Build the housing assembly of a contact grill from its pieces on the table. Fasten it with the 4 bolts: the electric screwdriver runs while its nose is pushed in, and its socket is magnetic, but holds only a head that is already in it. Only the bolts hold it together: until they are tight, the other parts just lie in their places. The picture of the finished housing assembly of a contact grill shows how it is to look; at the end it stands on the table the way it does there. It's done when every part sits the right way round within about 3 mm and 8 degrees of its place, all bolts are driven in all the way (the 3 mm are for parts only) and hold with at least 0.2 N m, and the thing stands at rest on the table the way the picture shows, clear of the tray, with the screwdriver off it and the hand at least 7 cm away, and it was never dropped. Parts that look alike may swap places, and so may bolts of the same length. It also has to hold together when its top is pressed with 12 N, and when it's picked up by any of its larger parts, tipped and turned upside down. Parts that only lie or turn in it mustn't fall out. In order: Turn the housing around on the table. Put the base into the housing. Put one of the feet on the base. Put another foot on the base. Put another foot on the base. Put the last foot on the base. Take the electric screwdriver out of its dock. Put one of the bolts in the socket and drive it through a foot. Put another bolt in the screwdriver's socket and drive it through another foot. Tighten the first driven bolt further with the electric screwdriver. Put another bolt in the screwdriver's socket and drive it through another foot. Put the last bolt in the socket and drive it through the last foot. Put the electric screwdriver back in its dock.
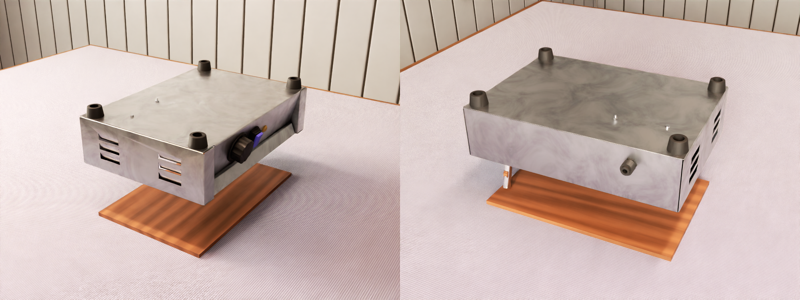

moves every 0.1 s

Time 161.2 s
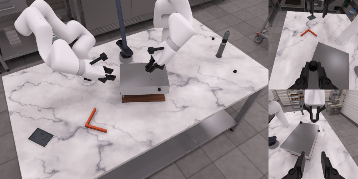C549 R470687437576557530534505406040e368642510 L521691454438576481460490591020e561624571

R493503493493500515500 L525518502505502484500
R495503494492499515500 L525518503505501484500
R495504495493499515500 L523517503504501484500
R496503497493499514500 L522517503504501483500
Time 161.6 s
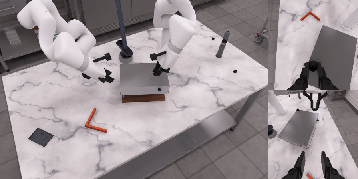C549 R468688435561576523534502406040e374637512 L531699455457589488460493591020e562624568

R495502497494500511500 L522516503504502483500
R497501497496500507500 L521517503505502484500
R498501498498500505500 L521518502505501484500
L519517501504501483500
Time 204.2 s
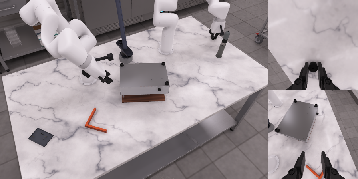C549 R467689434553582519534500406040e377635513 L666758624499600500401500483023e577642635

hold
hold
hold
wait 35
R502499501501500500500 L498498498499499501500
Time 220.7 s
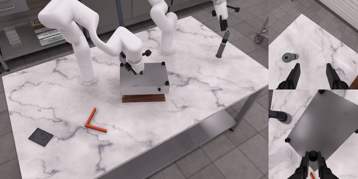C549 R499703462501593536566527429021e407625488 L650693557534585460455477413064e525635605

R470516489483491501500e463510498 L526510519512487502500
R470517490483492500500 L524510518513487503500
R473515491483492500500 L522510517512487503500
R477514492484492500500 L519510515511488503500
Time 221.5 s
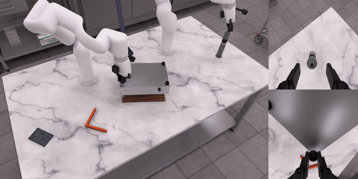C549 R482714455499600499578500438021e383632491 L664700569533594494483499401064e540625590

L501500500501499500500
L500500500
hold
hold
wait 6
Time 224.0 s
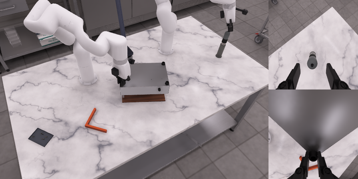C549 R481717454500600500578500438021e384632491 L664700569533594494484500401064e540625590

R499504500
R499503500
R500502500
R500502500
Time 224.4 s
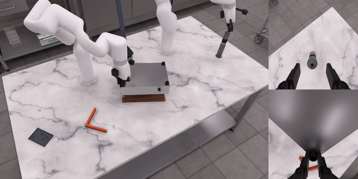C549 R481719454500600499578500438021e384632491 L664700569533594494484500401064e540625590

R500502500
R501501500
R500500500
R500500500
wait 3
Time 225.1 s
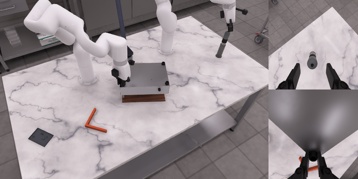C549 R481719454500600499578500438021e384632491 L664700569533594494484500401064e540625590

hold
hold
R500500500500500500515
hold
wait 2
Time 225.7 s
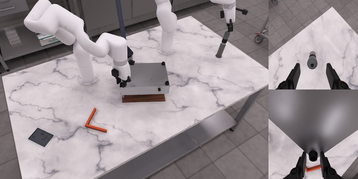C549 R481719454500600499578500438036e384632491 L664700569533594494484500401064e540625590

hold
R501498500
R501495500
R500489500
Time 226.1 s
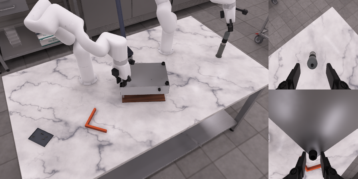C549 R481718454500600499578500438036e384632491 L664700569533594494484500401064e540625590

R499484500
R500481500
R500481501
R500485500
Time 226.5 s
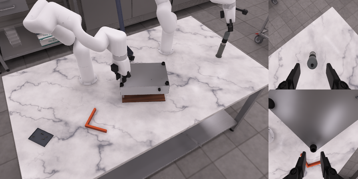C549 R481710454500600499578499438036e382633492 L664700569533594494484500401064e540625590

R500490500
R500495500
hold
R500500500
hold
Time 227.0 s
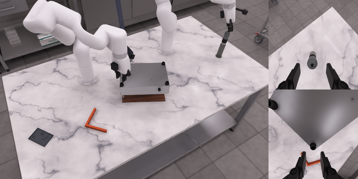C549 R481708454500600499578500438036e382633492 L664700569533594494484500401064e540625590

hold
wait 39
R497498498500502500500
R492497496500504500500
R484495491500508500500
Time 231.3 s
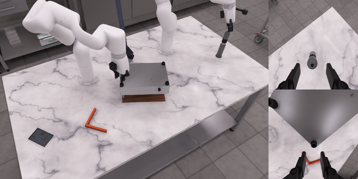C549 R479707453500600499576500434036e381633492 L664700569533594494484500401064e540625590

R477495488500512500500
R468495483500516500500e481511513
R461499481500517500477
R457504478500518500500
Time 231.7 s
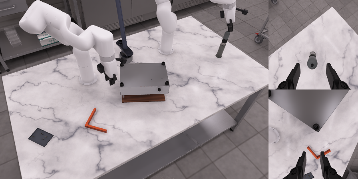C549 R464706445500600499558499418032e373638498 L664700569533594494484500401064e540625590

R455508477500518501500
R454509477500518501500
R455509478500517500500e491509520
R454511478500517500500
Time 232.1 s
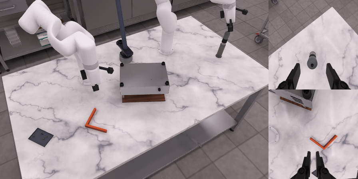C549 R445710435500600500535500406013e368642508 L664700569533594494484500401064e540625590

R454511477500516501500
R456510477499516501500e501501513
R457510477499516500500
R455512477500517500500
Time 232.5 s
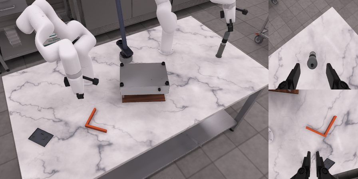C549 R428714426500600500514500401013e368642514 L664700569533594494484500401064e540625590

R454515477500517501500
R456516478499516501500e505495500
R457516478499516500500
R456517477499516500500
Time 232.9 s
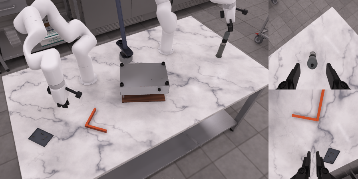C549 R408721416500600500489500401013e371640514 L664700569533594494484500401064e540625590

R457518477499515500500
R457518477499516500500e505494484
R460517478500516501500
R460517478500516501500e501498478
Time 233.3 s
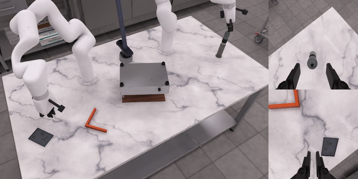C549 R388729405499600501463501407013e374637506 L664700569533594494484500401064e540625590

R464517479499516500500
R462518479499517500500
R467516480499516501500
R471514483499514501500
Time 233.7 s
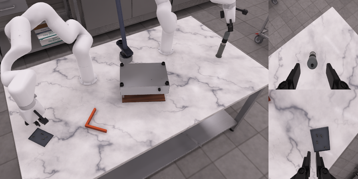C549 R372737396499600501441500419013e372638497 L664700569533594494484500401064e540625590

R476513487499512500500
R484508491499509500500
R492504495499506501500
R497501497
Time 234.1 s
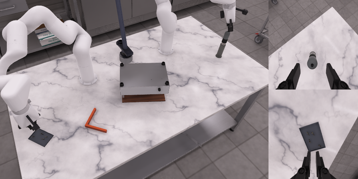C549 R366740393499600500432499427013e370641493 L664700569533594494484500401064e540625590

hold
hold
hold
hold
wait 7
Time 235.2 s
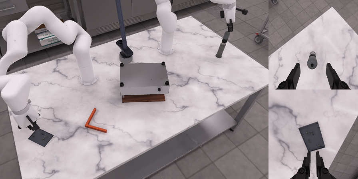C549 R366740393499600500432499426013e370641493 L664700569533594494484500401064e540625590

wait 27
L500501500
L500505500
L500511501
L500519502
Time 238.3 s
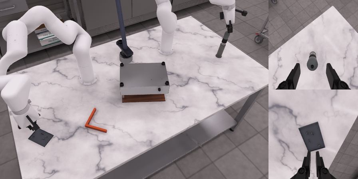C549 R366740393499600500432499426013e370641493 L664703569533594494484500401064e541625589

L501524502
L501527502
L502525502
L501524501
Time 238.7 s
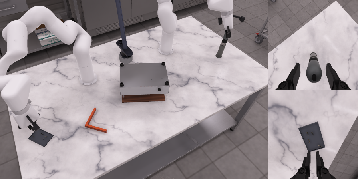C549 R366740393499600500432499426013e370641492 L665714570533594494484500401064e546624589

L500521499
L500515499
L500509500
L501504500
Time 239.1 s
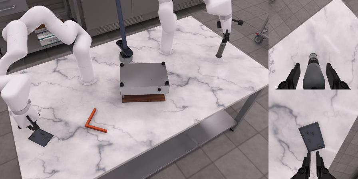C549 R366740393499600500432499426013e370641493 L665720570533594494484500401064e549623588

hold
hold
L500499500500500500460
L500499500500500500460
L500499500500500500460
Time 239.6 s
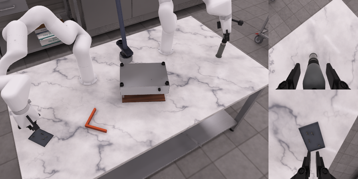C549 R366740393499600500432499426013e370641493 L665720570533594494484500401061e550623588

L500500500500500500460
L500500500500500500460
L500500500500500500460
L500501501500500500490
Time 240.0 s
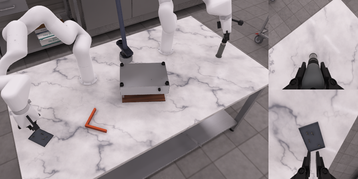C549 R366740393499600500432499426013e370641493 L665720569533594494483500401036e549623588

L500501501500500500490
L500501500501500500490
hold
hold
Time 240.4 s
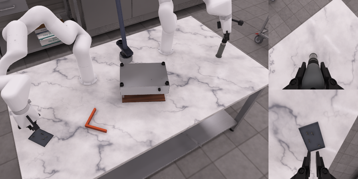C549 R366740393499600500432499426013e370641493 L665720569533594495483500401036e549623588

hold
L500501501
hold
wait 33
R500498501500502500500 L500499500
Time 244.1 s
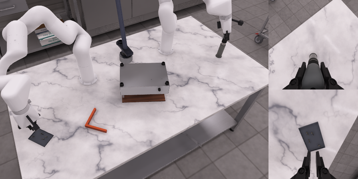C549 R366740393499600500432499427013e370641493 L665720569533594494483500401036e549623588

R500495501501504500500 L499497500
R501490500501507500500 L499490501
R501485500501511501500 L500482501
R500481501501515501500 L501472501
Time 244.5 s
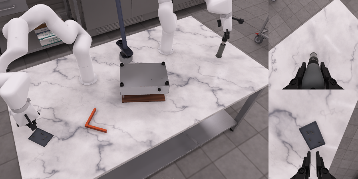C549 R366736393498600501425499434013e373639493 L664717570533594495484500401036e547623589

R500478501502517501500 L501465500
R499478502502518501500 L501460499
R500478501502518501500 L501458499
R500478501502518501500 L502457498
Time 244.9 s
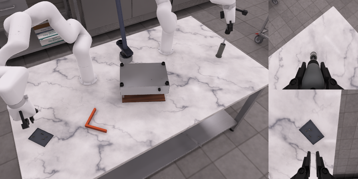C549 R366725394497600504409499459013e379634493 L665699570533594495484500401036e541625590

R500478500502518500500 L501463498
R501479500503518500500 L498475496500501500500
R501480500503519500500 L494484494500502499500
R502481499502518500500 L486491490500505500500
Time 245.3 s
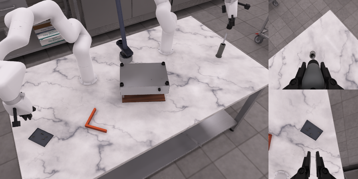C549 R367716394498600508401499486013e384632492 L663690568533594494481500402036e538626591

R500481499502519500500 L478488485500507500500
R502484499503518500500 L471485479500509500500e476510506
R502485500503518500500 L466484475500510500500
R502489501503518500500 L464484474500509500500
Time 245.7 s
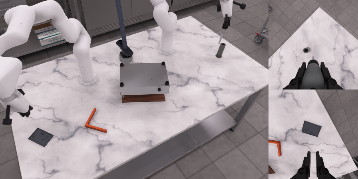C549 R367710394501599511401499514013e387631490 L650684558533594490468501405036e528630594

R501491500502519500500 L462485473499509501500
R503496500502518499500 L462489471500509501500
R502500500502518499500 L462490470500509501500
R504505501503518499500 L460489469500509500500
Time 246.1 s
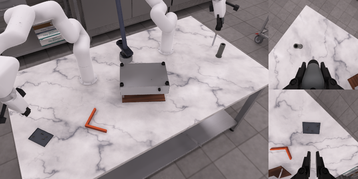C549 R369708394505599513408499540013e387631489 L634679546530594486456500410036e520636599

R503508501502518499500 L459487470500509500500
R501511501502518499500 L459486470500509500500e490512512
R502513500502518498500 L459487470500509501500
R503513499501517498500 L460489471499509501500
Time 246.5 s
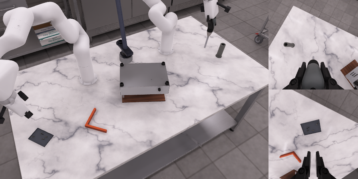C549 R369713394511598514423499563013e386631487 L616674533528594482445501417036e515642605

R502514499501517499500 L460491472499508501500
R502515499501518499500 L460490470500508500500
R501516500501518498500 L460490469500508500500e501501505
R500516500501518498500 L460491469500508501500
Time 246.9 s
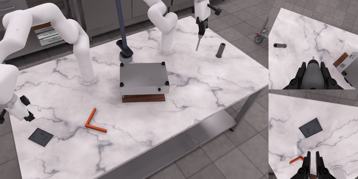C549 R370720394517598512443499582013e385632487 L599671520526594479435500424036e515644609

R502516500501518498500 L461490470500508500500
R501516500501518498500e501500499 L462490472500508500500
R500518501501518498500 L460490473500508500500
R502517499500518498500 L460491473500508501500
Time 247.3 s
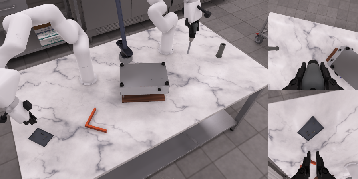C549 R371726394522597509464499593013e384633486 L584667509524594476428501431036e517642611

R502518500500518498500 L461493472500508501500e505494496
R501519501500518498500 L462493472499509500500
R502519501500519498500 L460492472500509500500
R501518501500519498500 L461491472500508500500
